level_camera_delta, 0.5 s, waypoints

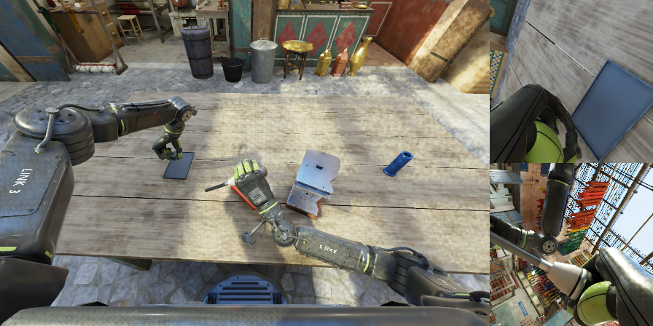R -15 421 338, -25 14 96, -54 -84 -2, 0, tips 15 42 123, 21 49 125, 4 43 122, -12 47 121, -27 46 108. L -276 520 443, 14 92 -38, 95 -23 -20, 0, tips 18 -39 106, 19 -52 108, 7 -45 63, -10 -43 56, -22 -41 51. Base. Head 0 50. Camera 583, 0 77 64, 100 0 0

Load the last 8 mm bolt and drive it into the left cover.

R500500500499500500500t505524489i497477487m500498499l499499500 L504492494491518492500t501496498i501504498m500500500r500500500l500500501 B500500500
